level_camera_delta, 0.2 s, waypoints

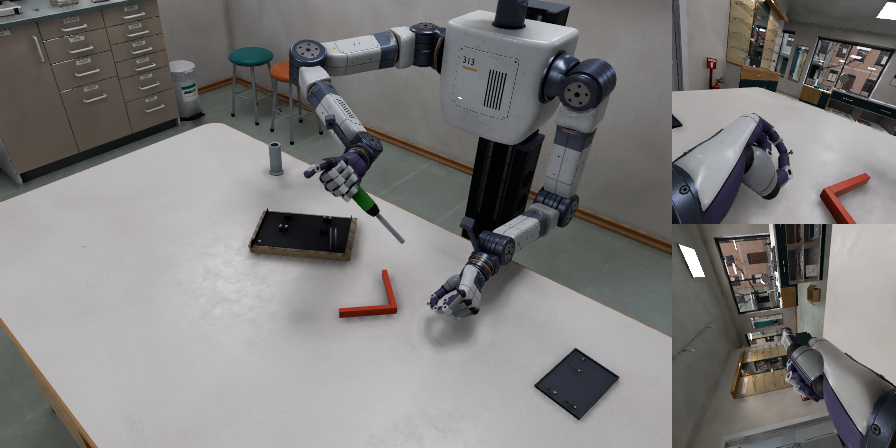R 18 492 851, 21 -56 -80, -72 47 -51, 0, tips 54 100 78, 23 34 62, 5 29 64, -11 31 69, -28 42 75. L 203 803 789, -83 52 -20, -6 27 96, 0, tips 17 -40 105, 19 -52 107, 7 -45 63, -10 -43 56, -22 -42 51. Base. Camera 856, 0 59 81, 100 0 0

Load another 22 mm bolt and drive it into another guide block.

R502554483500504494500t500500500i499501500m500503495r500502497l500501500 L498499501500500500500t500496498i501503498m500501500r500500500l501501501
